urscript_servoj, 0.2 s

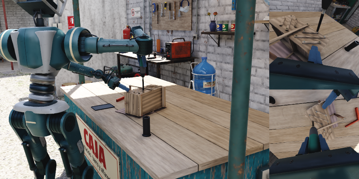R joints 78 77 -67 108 -99 97 -116, 432 -417 331, 14 -10 -98, 58 81 0, 32. L joints 65 -12 -102 61 -93 12 -18, 421 -312 169, 12 -88 -47, -99 -13 -1, 0. Torso joints 471. Base. Camera -1197 -972 599, 91 34 -24, 35 -94 -3
servoj([1.3662, 1.3428, -1.1758, 1.8791, -1.7199, 1.6917, -2.0195]) # right
rq_move(181) # right
servoj([1.1388, -0.2075, -1.7718, 1.0685, -1.6222, 0.2114, -0.3114]) # left
rq_move(255) # left
set_torso([0.471])
set_base([0.000, 0.000, 0.0000])

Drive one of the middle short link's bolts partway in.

servoj([1.3665, 1.3307, -1.1771, 1.8667, -1.7191, 1.6968, -2.0205]) # right
rq_move(255) # right
servoj([1.1379, -0.2092, -1.7717, 1.0649, -1.6195, 0.2141, -0.3151]) # left
set_base([0.000, 0.000, 0.0001])
